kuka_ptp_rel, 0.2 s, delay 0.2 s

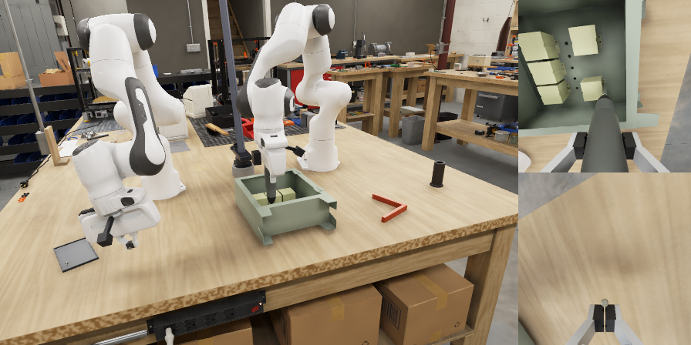R joints -19 19 8 138 34 20 -25, 552 -453 80, 15 21 -97, -29 -92 -24, 2. L joints 60 17 -18 121 8 43 -57, 485 -30 181, 0 0 -100, 100 -7 0, 37. Camera 1413 -332 582, -89 26 -37, 30 95 -5

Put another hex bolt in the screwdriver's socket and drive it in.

R: PTP_REL {A1 0.27, A2 -0.53, A3 2.40, A4 1.03, A5 -3.54, A6 -1.34, A7 -9.09}
R: GRIP(0.0)
L: PTP_REL {A1 -0.07, A2 -0.04, A3 -0.02, A4 -0.19, A5 -0.04, A6 0.22, A7 -0.06}
L: GRIP(27.1)
